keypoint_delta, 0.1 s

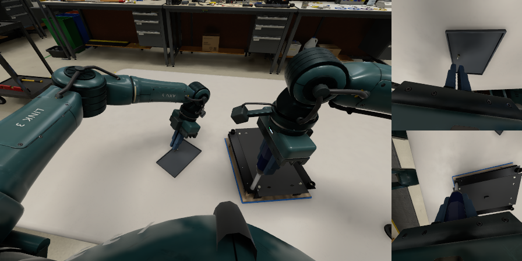R 161 313 208, 1 100 0, -8 0 100, 29. L -78 459 382, -41 87 -28, 57 0 -82, 6. Base. Head 10 45. Camera 1261, 0 71 71, 100 0 0

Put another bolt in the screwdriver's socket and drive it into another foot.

R500504500498500528502500472 L500500500502500497497500504 B500500500 E500500
